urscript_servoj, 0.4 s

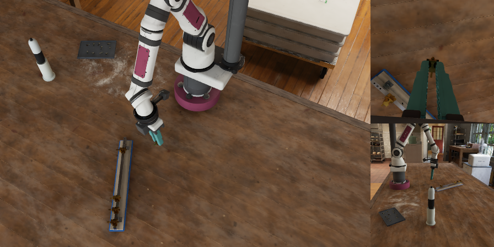R joints 4 24 129 1 37 -9, 280 4 834, -9 10 -99, 24 97 8, 10. Camera 763 382 1848, -48 -27 -84, -49 87 -1
servoj([0.0720, 0.4205, 2.2593, 0.0189, 0.6527, -0.1639])
rq_move(222)

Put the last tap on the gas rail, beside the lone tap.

servoj([0.3440, 0.5185, 2.0683, -0.0473, 0.7961, 0.1763])
rq_move(255)
